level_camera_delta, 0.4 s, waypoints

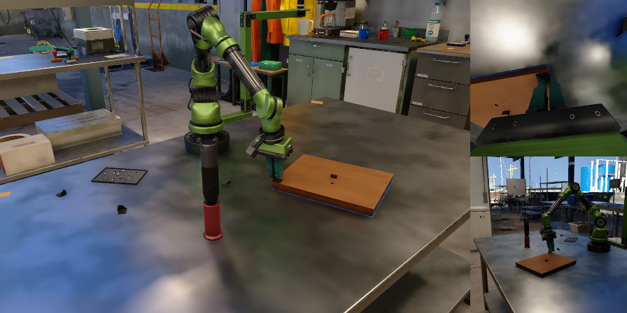R 113 488 980, 13 97 21, -84 0 54, 11. Camera 534, -1 40 91, 100 2 0

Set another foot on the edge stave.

R497475499504511503500
